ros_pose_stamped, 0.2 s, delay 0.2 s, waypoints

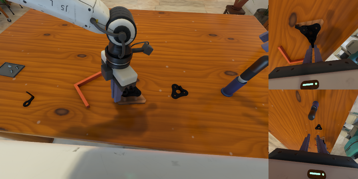R 435 -322 260, 19 46 -87, -96 27 -6, 28. L 360 87 56, -11 15 -98, -80 -59 0, 10. Base. Head 4 57. Camera 140 4 453, 54 4 -84, 6 -100 0
right_pose: {position: {x: 0.4352, y: -0.3224, z: 0.2605}, orientation: {x: -0.591, y: 0.764, z: 0.131, w: 0.223}}
right_gripper: {position: 0.0282}
left_pose: {position: {x: 0.3604, y: 0.0871, z: 0.0561}, orientation: {x: -0.889, y: 0.448, z: 0.083, w: 0.041}}
left_gripper: {position: 0.0096}
base: {forward: 0.0000, left: 0.0000, turn_left: 0.000}
head: {pan: 0.064, tilt: 0.994}

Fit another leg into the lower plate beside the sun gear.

right_pose: {position: {x: 0.4354, y: -0.3219, z: 0.2612}, orientation: {x: -0.592, y: 0.763, z: 0.133, w: 0.224}}
left_pose: {position: {x: 0.3605, y: 0.0851, z: 0.0541}, orientation: {x: -0.895, y: 0.437, z: 0.087, w: 0.037}}
left_gripper: {position: 0.0000}
base: {forward: 0.0003, left: 0.0000, turn_left: 0.000}
head: {pan: 0.063, tilt: 0.986}
